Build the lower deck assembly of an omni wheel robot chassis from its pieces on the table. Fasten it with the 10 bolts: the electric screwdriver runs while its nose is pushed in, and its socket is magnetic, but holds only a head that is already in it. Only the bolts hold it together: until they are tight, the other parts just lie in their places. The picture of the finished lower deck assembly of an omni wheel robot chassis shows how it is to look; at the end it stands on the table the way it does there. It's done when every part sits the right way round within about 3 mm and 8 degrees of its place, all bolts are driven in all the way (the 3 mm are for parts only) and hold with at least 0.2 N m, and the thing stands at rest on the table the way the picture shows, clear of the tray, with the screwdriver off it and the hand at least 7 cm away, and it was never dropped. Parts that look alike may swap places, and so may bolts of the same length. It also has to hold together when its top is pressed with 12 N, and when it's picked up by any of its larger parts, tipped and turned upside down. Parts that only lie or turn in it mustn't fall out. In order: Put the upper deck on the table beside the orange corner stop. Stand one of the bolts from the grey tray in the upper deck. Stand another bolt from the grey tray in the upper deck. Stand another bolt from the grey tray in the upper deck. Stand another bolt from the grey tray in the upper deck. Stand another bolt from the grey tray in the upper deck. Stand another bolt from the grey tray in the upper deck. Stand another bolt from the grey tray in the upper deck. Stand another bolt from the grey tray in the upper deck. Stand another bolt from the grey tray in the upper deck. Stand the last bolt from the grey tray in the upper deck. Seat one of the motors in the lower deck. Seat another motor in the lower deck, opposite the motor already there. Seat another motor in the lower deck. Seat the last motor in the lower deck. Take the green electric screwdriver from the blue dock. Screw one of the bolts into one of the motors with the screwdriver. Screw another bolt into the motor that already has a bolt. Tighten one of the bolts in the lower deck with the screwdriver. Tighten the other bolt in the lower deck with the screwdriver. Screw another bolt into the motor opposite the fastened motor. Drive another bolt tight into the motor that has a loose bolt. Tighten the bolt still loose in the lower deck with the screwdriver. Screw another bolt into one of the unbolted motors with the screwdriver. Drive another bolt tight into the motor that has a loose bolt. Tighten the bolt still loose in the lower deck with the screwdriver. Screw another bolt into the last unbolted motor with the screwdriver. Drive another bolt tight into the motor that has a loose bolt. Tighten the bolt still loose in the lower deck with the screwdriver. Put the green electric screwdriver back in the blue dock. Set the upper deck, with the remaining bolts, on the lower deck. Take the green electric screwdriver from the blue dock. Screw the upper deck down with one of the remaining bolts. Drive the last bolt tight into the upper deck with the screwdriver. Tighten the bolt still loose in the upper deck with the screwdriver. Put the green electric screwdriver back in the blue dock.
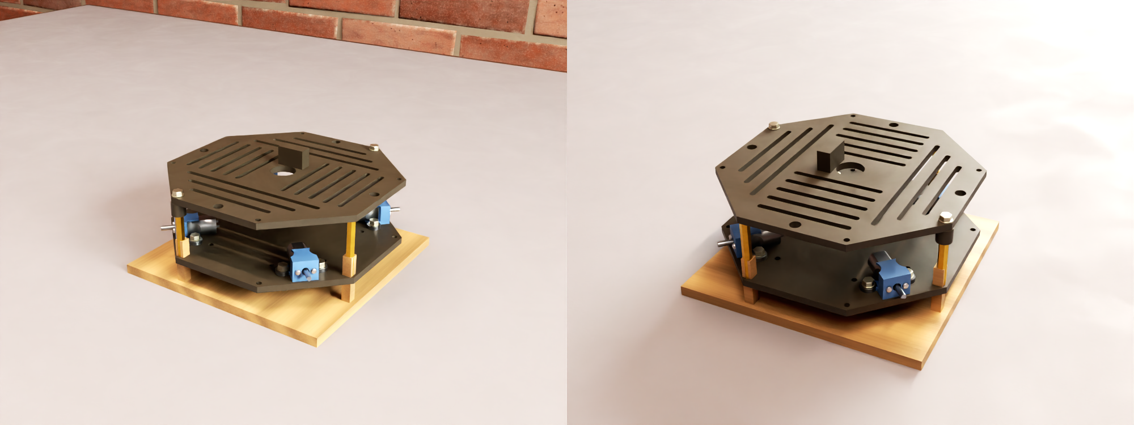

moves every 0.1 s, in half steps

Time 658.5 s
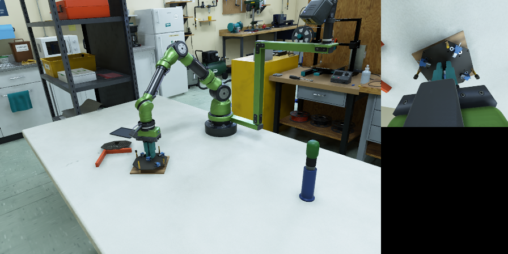C522 R448637509500600500594500466011e482536564

R483482475500548500500
R478496469502552500500
R474502468500552500500e501518462
R476504470500546500500
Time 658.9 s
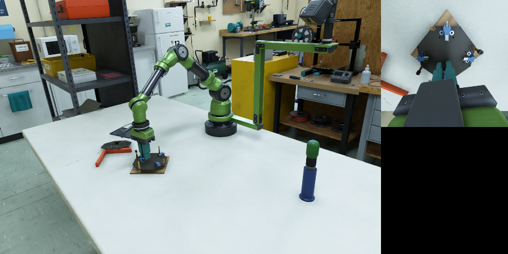C522 R443636503500600500575500434011e482538557

R482506473500536500500e512516461
R486508482500524500500e515510464
R493504491
hold
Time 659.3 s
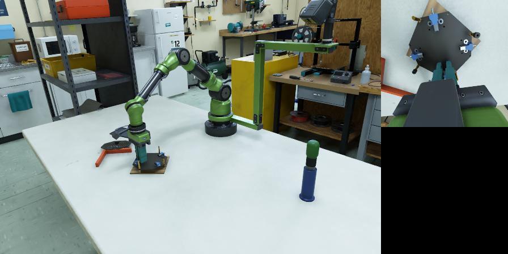C522 R440637499500600500565500424011e484541551

R500500500
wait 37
R500502500
R500508500
R500516502
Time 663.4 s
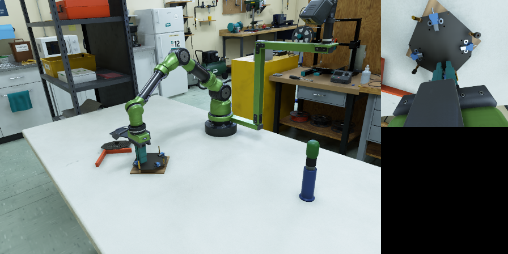C522 R440638499500600500565500424011e484541551

R500516502
hold
hold
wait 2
R500500500500500500515
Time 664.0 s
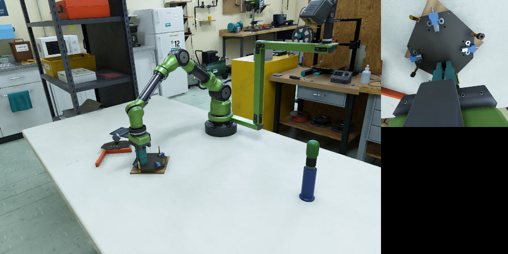C522 R440640500500600500565500424011e483542550

R500500500500500500509
hold
hold
hold
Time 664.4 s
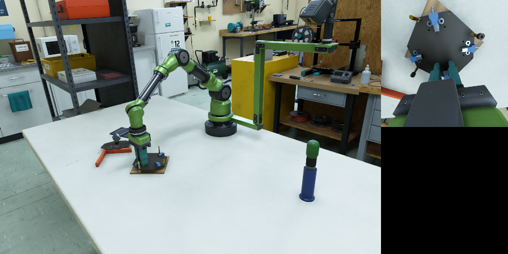C522 R440640500500600500565500424020e483542550

hold
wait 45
R500484498e513494492
R501460496500500500540e528484490
R503434492500486500500
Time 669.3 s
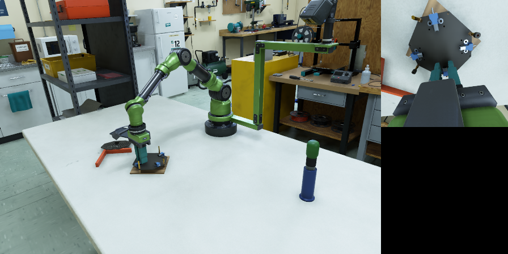C522 R440636499500600500565500424020e486540549

R506420489498468498500
R508412485494452497500
R510408485494442499500
R512408484494438499500
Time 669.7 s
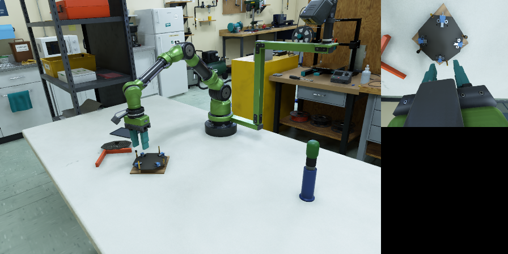C522 R442617496501600497586497449051e490535553

R512408484492436499500
R512410486492436501500
R514408484492436503500
R519412476492436503500
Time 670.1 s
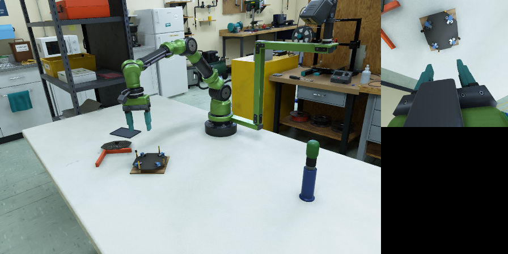C522 R445597493503600492600497494060e493531557

R525418467492438503500
R536434457492438503500
R550450446492436503500
R559470440491436505500
